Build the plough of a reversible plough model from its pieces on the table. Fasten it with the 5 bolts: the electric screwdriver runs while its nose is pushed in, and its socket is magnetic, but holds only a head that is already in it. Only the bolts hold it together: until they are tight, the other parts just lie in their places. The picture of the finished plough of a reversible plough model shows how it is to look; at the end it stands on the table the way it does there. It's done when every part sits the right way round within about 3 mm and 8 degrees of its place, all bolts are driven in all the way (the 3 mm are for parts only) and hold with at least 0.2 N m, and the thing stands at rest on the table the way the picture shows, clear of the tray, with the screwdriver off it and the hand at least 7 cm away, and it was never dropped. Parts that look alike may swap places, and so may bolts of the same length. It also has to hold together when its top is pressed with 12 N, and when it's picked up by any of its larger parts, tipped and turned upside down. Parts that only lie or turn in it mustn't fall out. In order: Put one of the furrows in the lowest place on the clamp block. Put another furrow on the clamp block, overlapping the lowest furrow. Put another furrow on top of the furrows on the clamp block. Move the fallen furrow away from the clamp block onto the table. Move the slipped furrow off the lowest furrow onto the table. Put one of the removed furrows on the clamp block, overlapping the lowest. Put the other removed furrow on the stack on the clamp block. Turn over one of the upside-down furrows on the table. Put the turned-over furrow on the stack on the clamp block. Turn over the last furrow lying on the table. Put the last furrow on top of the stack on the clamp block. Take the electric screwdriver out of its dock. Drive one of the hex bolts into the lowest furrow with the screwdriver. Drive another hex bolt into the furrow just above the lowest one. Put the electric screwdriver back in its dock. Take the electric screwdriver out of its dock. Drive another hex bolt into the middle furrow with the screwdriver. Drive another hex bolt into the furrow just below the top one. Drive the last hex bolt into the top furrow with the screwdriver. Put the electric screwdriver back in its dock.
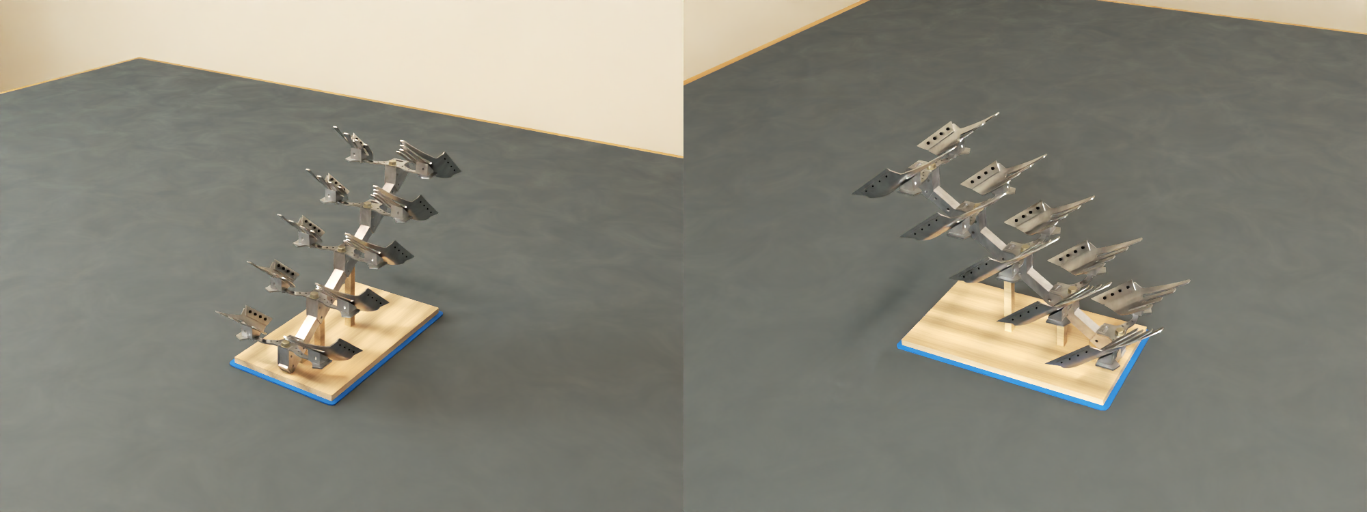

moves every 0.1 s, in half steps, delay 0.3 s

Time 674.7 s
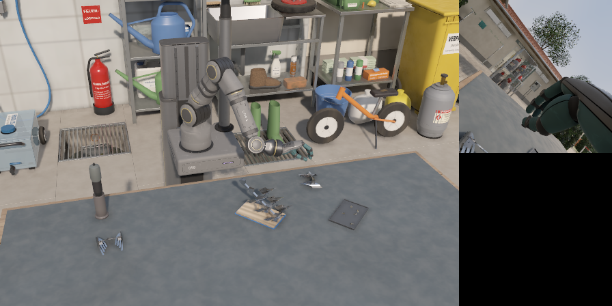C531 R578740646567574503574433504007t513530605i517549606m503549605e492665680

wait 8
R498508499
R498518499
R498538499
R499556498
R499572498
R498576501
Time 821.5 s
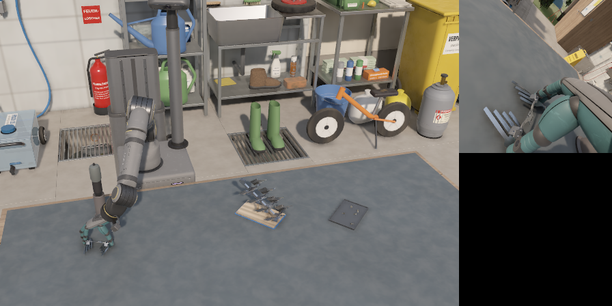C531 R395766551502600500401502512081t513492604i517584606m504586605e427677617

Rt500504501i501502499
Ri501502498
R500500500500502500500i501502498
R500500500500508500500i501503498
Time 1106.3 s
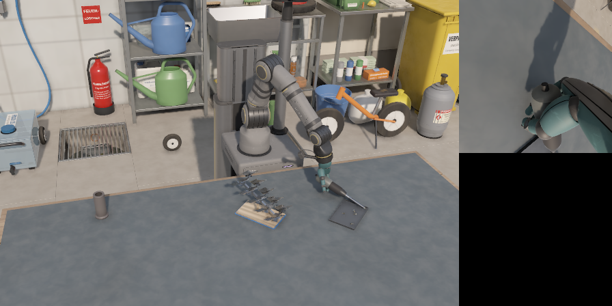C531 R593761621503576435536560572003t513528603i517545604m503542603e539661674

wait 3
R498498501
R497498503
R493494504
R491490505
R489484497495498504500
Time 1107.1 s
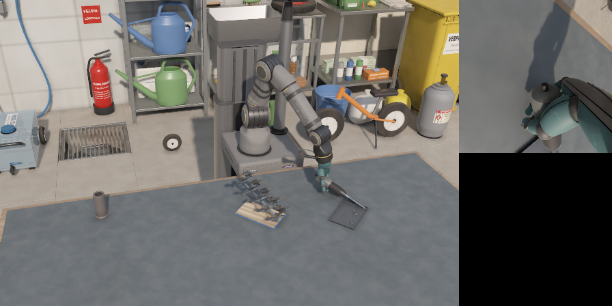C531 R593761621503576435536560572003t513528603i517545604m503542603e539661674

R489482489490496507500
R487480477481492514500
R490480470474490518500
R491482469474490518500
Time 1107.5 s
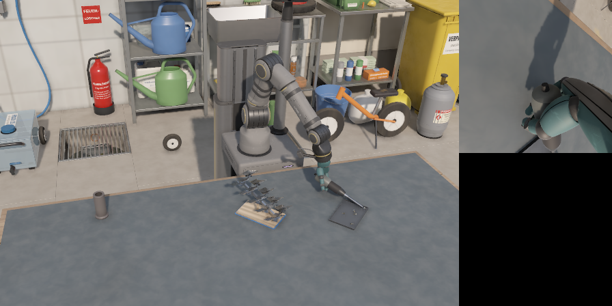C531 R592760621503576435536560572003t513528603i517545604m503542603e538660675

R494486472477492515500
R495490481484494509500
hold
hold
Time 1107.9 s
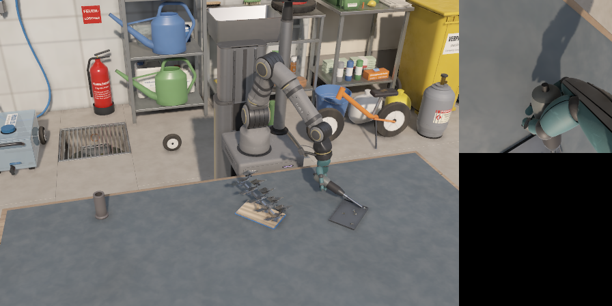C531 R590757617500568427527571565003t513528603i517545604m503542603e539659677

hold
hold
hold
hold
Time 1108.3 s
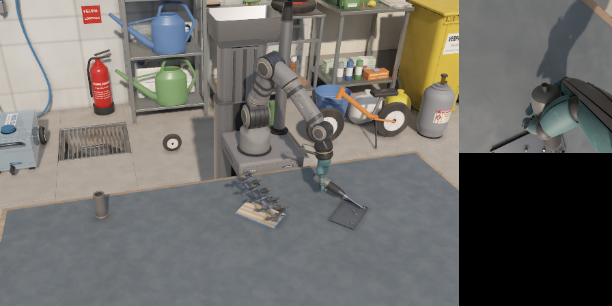C531 R589756614499563422522576561003t513528603i517545604m503542603e540659678

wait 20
R500498500
R502498506
R506500513
R508502523499500498500
R510504528
R508508529
R506512521499500498500
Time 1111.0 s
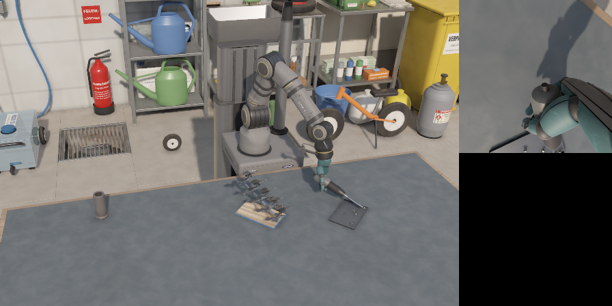C531 R590756615499562422522576561003t513528603i517545604m503542603e540659678

R504514513
R502514506
R501508502
hold
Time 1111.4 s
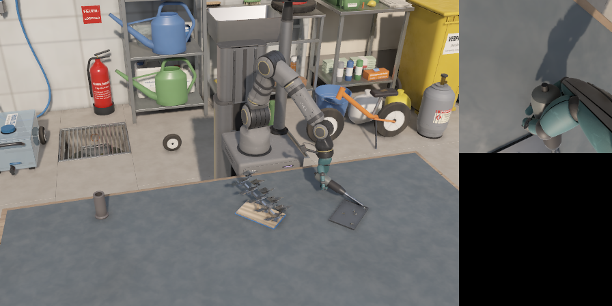C531 R591758619500562422523576560003t513528603i517545604m503542603e540659679

hold
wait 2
Rt501503499
hold
hold
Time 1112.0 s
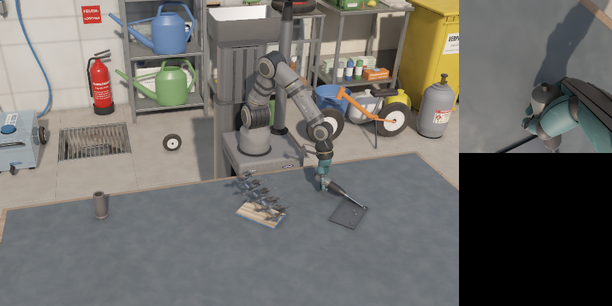C531 R591759620500562422523576560003t513528603i517545604m503542603e541659679

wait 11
Rt500503500
R498500501
hold
hold
R498500501
hold
hold
hold
hold
hold
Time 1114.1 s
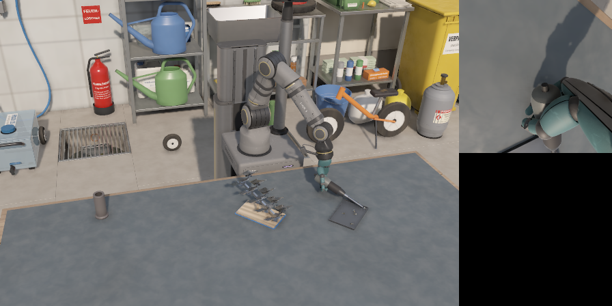C531 R591760620500562422523576560003t513528604i517545604m503542603e541659679

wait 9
R498500501
hold
R498502501
R499500498
R499500498
hold
hold
hold
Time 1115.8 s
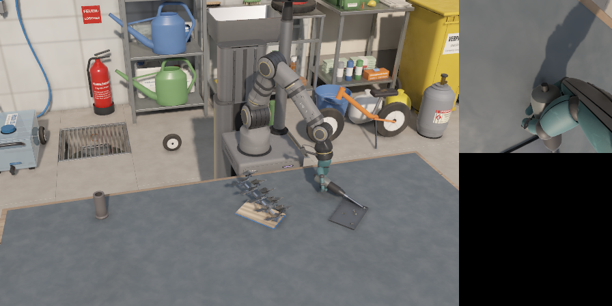C531 R591760620500562422523576560003t513528604i517545604m503542603e541659678

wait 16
R501496498
R503496495
R505496495
hold
R503498497
R503498497
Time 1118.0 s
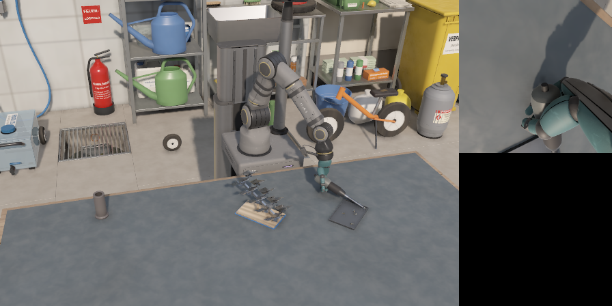C531 R591760620500562422523576560003t513528604i517545604m503542603e541659678

R503498497
R503498497
R498498501
R498498501t500504499
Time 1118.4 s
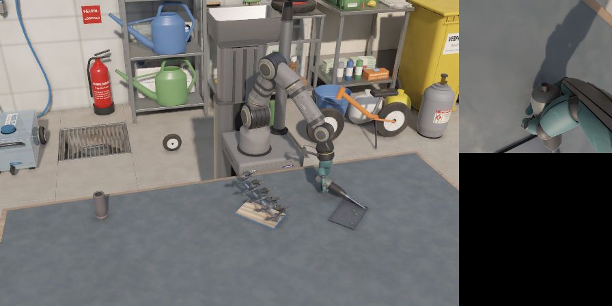C531 R592760619500562422523576560003t513528604i517545604m503542603e541660677

hold
hold
hold
hold
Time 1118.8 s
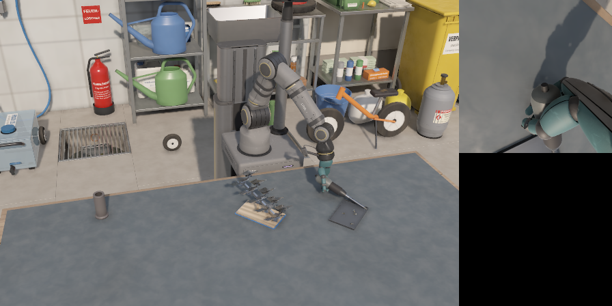C531 R592760619500562422523576560003t513528604i517545604m503542603e541660678

hold
Rm501497498
R498498501t501506499i500496499m501496498
R496498501
R495496504m500496498
R493492504
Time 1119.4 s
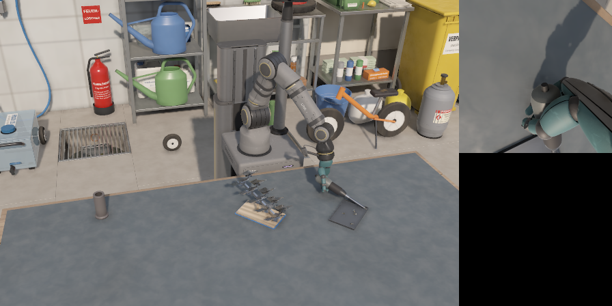C531 R592760619500562422523576560003t513528603i517545604m504542603e541660678

R493488504498500501500
R494482500495498504500
R495480495486496510500
R497480490477492515500
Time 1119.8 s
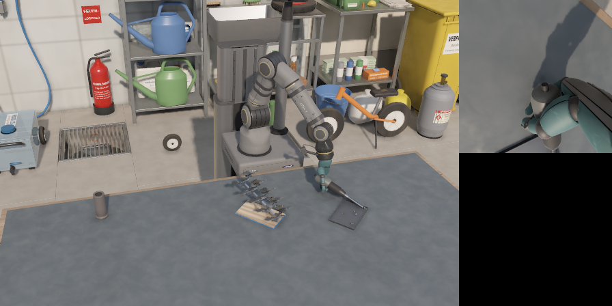C531 R591760620500562422523576560003t513528604i518545605m504542603e541659678

R498482486470488521500
R500482484467486522500
R497482482465486522500
R498482484465486522500
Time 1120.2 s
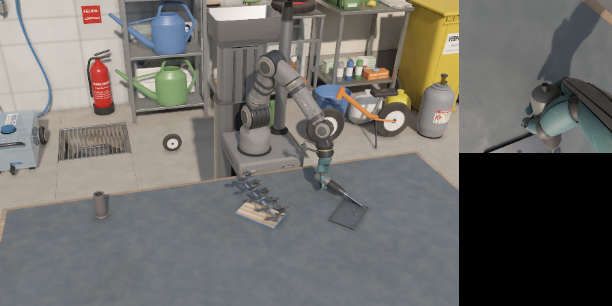C531 R591757619499556417517582555003t513528604i518545605m504542603e541659680

R498484486468486519500
R501486487474488518500
R500490492482492511500
hold
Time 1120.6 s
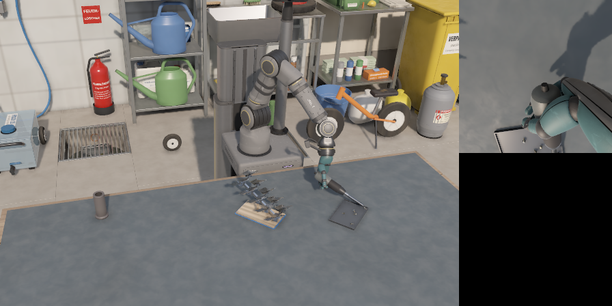C531 R590754616499539408502592539002t513529604i518545605m504542603e543659682

hold
R499498498498500501500
hold
hold
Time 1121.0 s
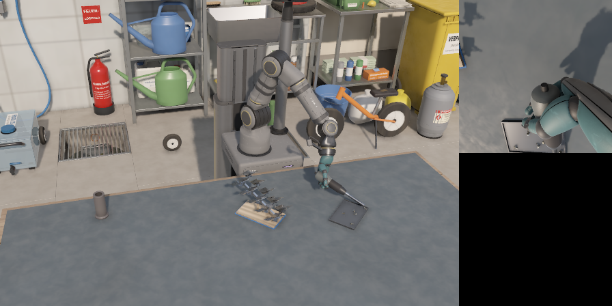C531 R591752614501530405494595530002t513529604i518545605m504542603e545659682

hold
R498498501
hold
hold
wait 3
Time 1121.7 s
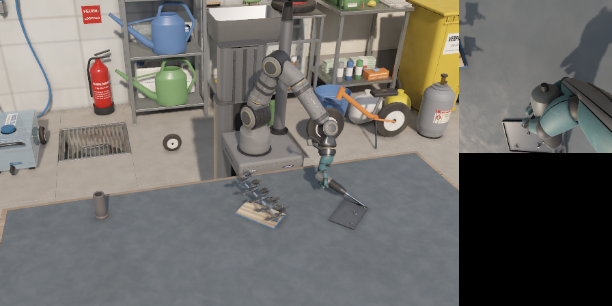C531 R591752614501529404494595529002t513529604i518545605m504542603e545659682

hold
Rt502505499
hold
hold
Rt501505498
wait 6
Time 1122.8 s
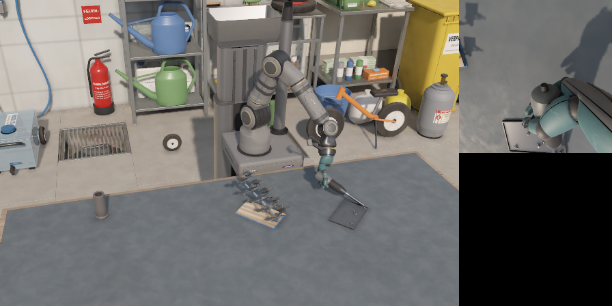C531 R591752614501529404494595529001t513529603i518545604m504541603e545659682

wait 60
R501498504499502498500
R503498510499506498500
R507500519499512498500
R511502526499516498500
R513504534499520498500
R514506536499520498500
R515506537499520498500
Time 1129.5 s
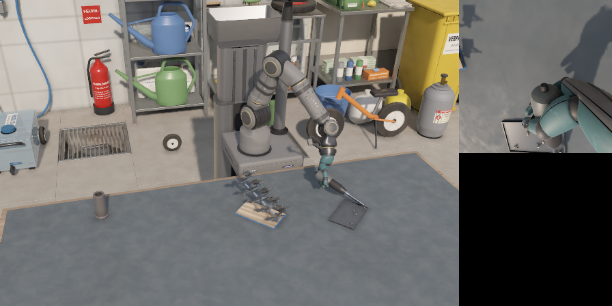C531 R591752615499529404495596529001t513529603i518545604m504541603e546659682

R514508536499520498500
R510510530499518498500
R508514521499514498500
R503516512
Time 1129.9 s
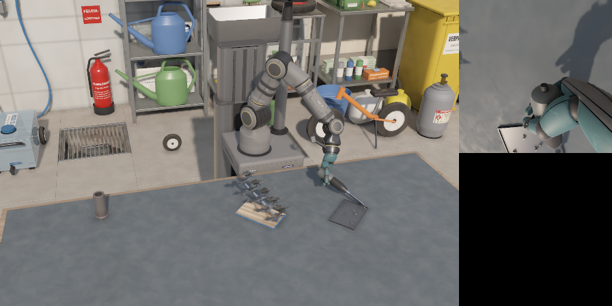C531 R593753621489528405498596529001t513529603i518545604m504541603e548660681

R501512504
R500508500
hold
R500500500
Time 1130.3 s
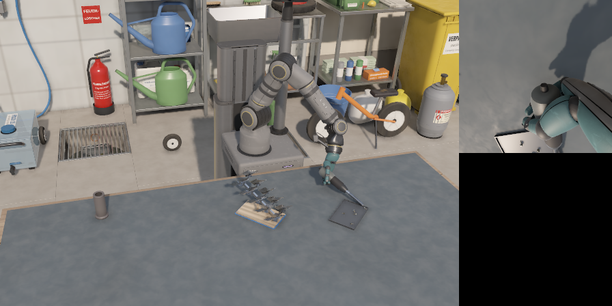C531 R594755625481528406501596528001t513529603i518545604m504541603e552662680

hold
hold
hold
hold
hold
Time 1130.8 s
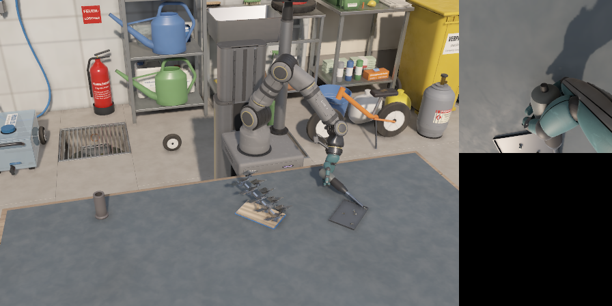C531 R594756625481528406501596528001t513529603i518545604m504541603e553662679

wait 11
R498500499
hold
hold
R500500500
hold
hold
hold
hold
R498498499
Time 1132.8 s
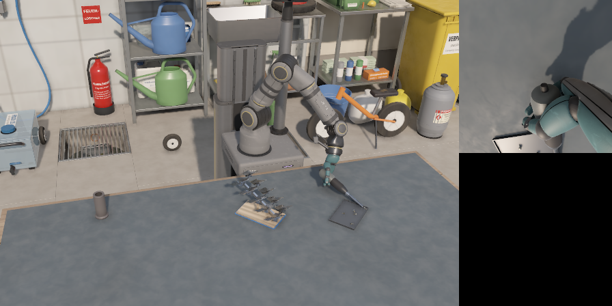C531 R594757625481528406501596528001t513529603i518545604m504541603e553663679

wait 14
R500500500
hold
R500502500
hold
hold
hold
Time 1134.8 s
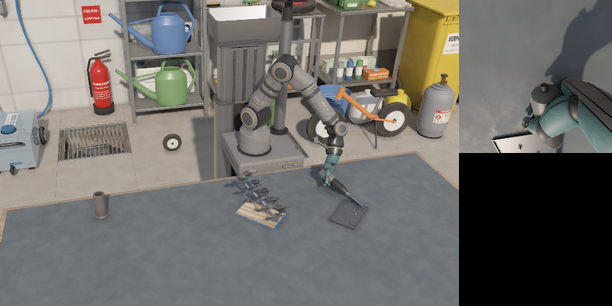C531 R595757625481528406501596528001t513529603i518545604m504541603e553663679

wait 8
Rt500504499
hold
hold
hold
hold
hold
hold
hold
R499498498
hold
R501496496
R503496495
R503496495
R503498495
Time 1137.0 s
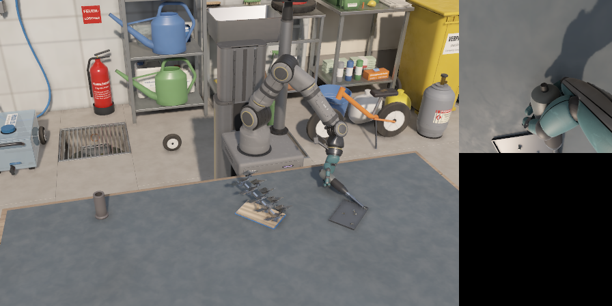C531 R595757625481528406501596528001t513529603i518545604m504541602e553663679

R501498496
R501498496
R503496495
R503498495
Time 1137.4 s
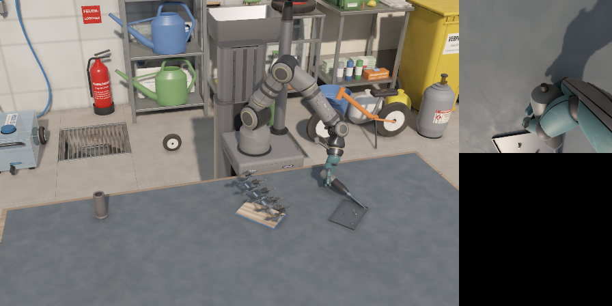C531 R595757624481528406501596528001t513529603i518544604m504541602e553663679

R503498495
R498498499
hold
hold
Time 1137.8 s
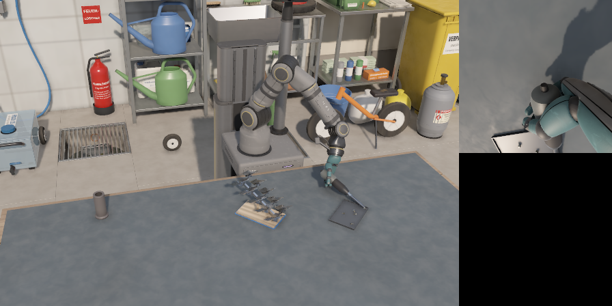C531 R596757624481528406501596528001t513529603i518544604m504541602e554663678

hold
Rt501504499
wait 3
R498500501
R496498501
R495496504
R493492506
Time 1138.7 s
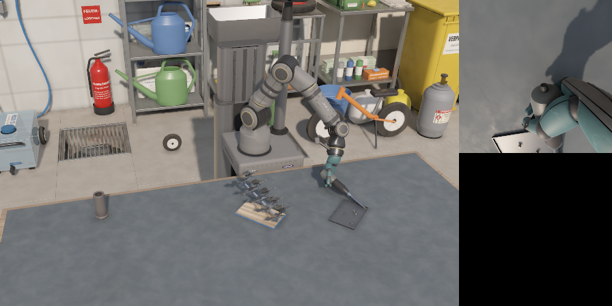C531 R595757624481528406501596528001t513529603i518544604m504541602e553663678

R493488504498500501500
R492482502497498503500
R494476493491496507500
R494472487487492512500
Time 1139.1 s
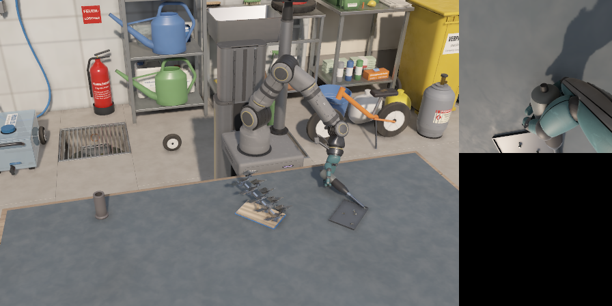C531 R595756624481528406501596528001t513529603i518544604m504541602e553663679

R495474483485492514500
R495476483485494514500
R496482487490496509500
hold
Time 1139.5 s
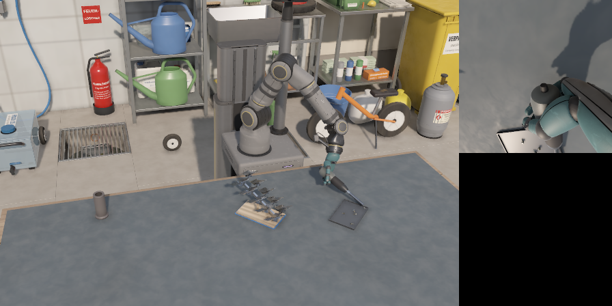C531 R594753624482524405497597525001t513529603i518544604m504541602e552662680

hold
hold
hold
hold
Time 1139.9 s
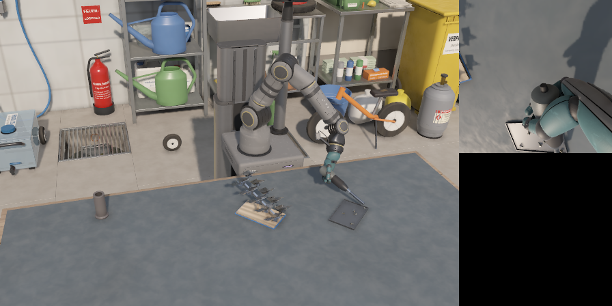C531 R594750622483517403490598518001t513529603i518544604m504541602e553662680

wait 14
Rt502505500
hold
Rt502505499
Ri499497499
hold
hold
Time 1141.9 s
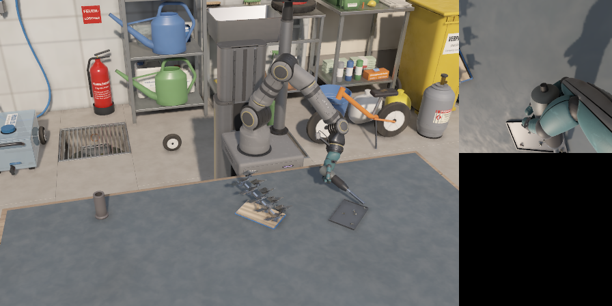C531 R594750622483516403490598518002t513529604i518545604m504541603e553662680

Ri500496499
hold
Rt501504499
Ri500495498
hold
hold
Ri499497499
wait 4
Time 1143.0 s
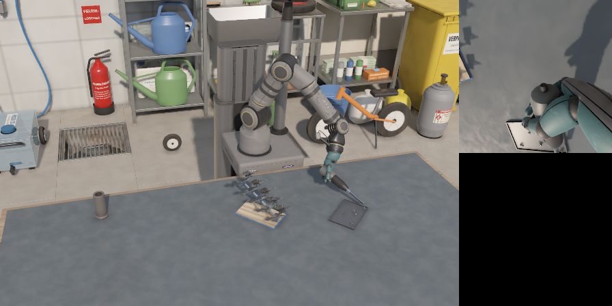C531 R594750622483516403490598518001t514529603i518544604m504541603e553662680

hold
hold
hold
hold
Rt500505499
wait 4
Rt502505499
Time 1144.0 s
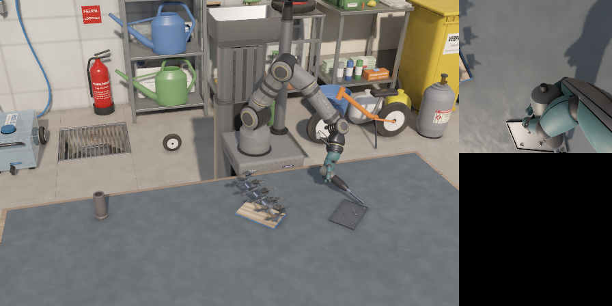C531 R594750622483516403490598518001t513529603i517544604m504541603e553662680

hold
hold
hold
hold
hold
hold
hold
hold
hold
hold
hold
hold
hold
hold
hold
Rt501505499
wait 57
R498500499
R496504501498498501500
R495508504498494501500
R493514506498492501500
R493518506498492501500
R495520504
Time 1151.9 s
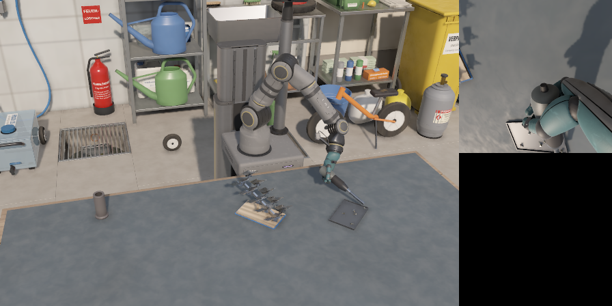C531 R594750622484516403490598518001t513529603i517544604m504541603e553662680

R497518503
R498514501500498500500
hold
hold
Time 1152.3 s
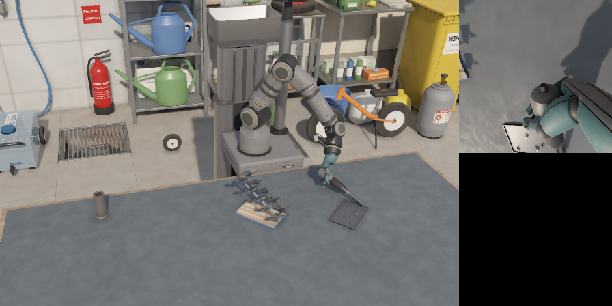C531 R593753622487515402488598516001t513529603i517544604m504541603e554663680

hold
hold
hold
hold
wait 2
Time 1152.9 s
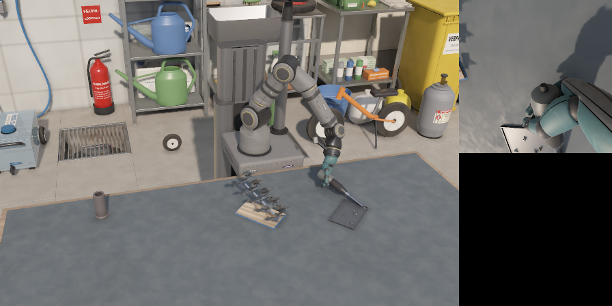C531 R593755623488514402488598516001t513529603i517544604m504541603e555663679

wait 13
R498500499
hold
R498502499
hold
hold
hold
hold
hold
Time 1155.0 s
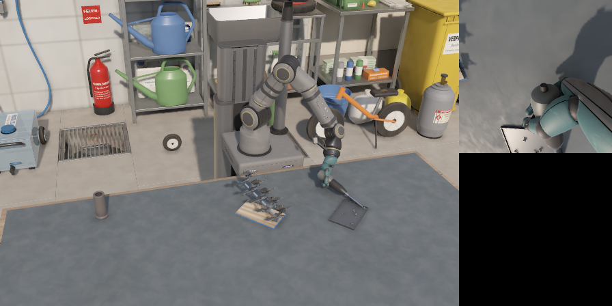C531 R593755623488514402488598516001t513529603i517544604m504541603e555663679

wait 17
R501498498
hold
R503498495
R503498495
R502498493
R502498493
R503498495
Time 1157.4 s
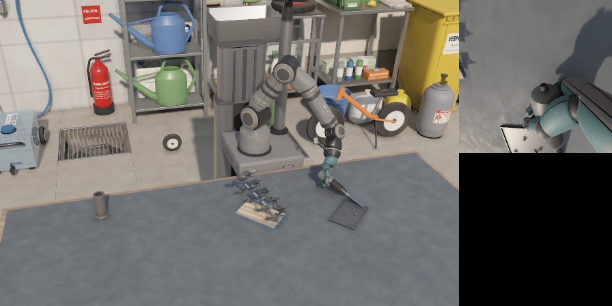C531 R593755622488514402488598516001t513529603i517544604m504541603e555664679

R503500495
hold
R501500496
R498498499
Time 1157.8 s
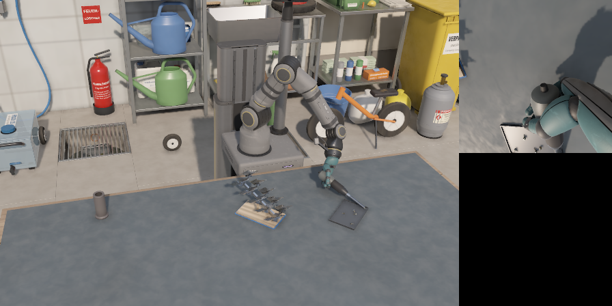C531 R594755621488514402488598516001t513529603i517544604m504541603e555664679

hold
hold
hold
hold
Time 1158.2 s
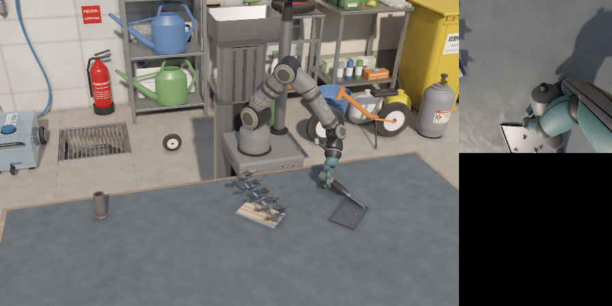C531 R594755621488515402488598516001t513529603i517544604m504541603e556664678

Ri500496499
hold
Rt500504499i500497499
R498500501m500497499
R496498501i500497499
